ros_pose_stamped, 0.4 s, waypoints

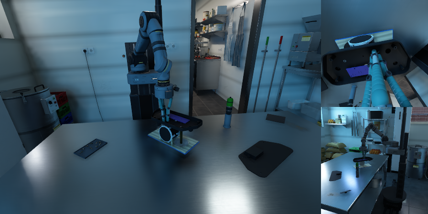R 511 153 122, 0 0 -100, -23 -97 0, 12. Base. Camera 1294 107 512, -93 3 -37, 5 100 -5
pose: {position: {x: 0.5108, y: 0.1525, z: 0.1224}, orientation: {x: -0.993, y: 0.115, z: 0.002, w: 0.000}}
gripper: {position: 0.0118}
base: {forward: 0.0000, left: 0.0000, turn_left: 0.000}

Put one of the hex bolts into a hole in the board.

pose: {position: {x: 0.5066, y: 0.1525, z: 0.1369}, orientation: {x: -0.997, y: 0.077, z: 0.023, w: 0.011}}
gripper: {position: 0.0074}
base: {forward: 0.0000, left: 0.0002, turn_left: 0.000}
